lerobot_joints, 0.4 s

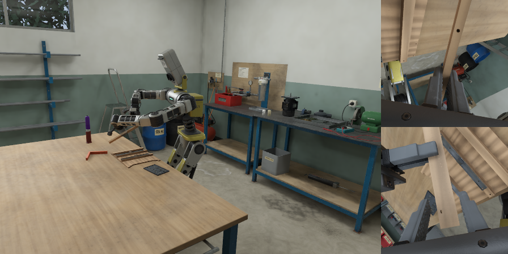R joints 85 43 -92 120 -100 48 101, 404 -7 207, 19 61 -77, -30 -71 -64, 42. L joints 74 26 -83 68 -54 73 45, 480 15 158, -30 -70 -65, 35 -71 61, 8. Torso joints 406. Base. Camera 723 1957 708, -36 -90 -25, -93 36 3
{"right_j1.pos": 85.4, "right_j2.pos": 43.0, "right_j3.pos": -91.6, "right_j4.pos": 120.2, "right_j5.pos": -99.6, "right_j6.pos": 47.7, "right_j7.pos": 100.6, "right_grip.pos": 39, "left_j1.pos": 73.7, "left_j2.pos": 26.2, "left_j3.pos": -82.8, "left_j4.pos": 68.0, "left_j5.pos": -54.2, "left_j6.pos": 72.6, "left_j7.pos": 44.8, "left_grip.pos": 7, "t1.pos": 406.4, "forward.pos": 0.0, "left.pos": 0.0, "turn_left.pos": 0.0}

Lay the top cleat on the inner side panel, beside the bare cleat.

{"right_j1.pos": 88.7, "right_j2.pos": 50.4, "right_j3.pos": -90.3, "right_j4.pos": 123.6, "right_j5.pos": -91.9, "right_j6.pos": 52.2, "right_j7.pos": 95.2, "right_grip.pos": 39, "left_j1.pos": 73.9, "left_j2.pos": 25.8, "left_j3.pos": -83.7, "left_j4.pos": 68.3, "left_j5.pos": -55.5, "left_j6.pos": 71.6, "left_j7.pos": 45.4, "left_grip.pos": 5, "t1.pos": 411.9, "forward.pos": 0.0, "left.pos": 0.0, "turn_left.pos": 0.0}
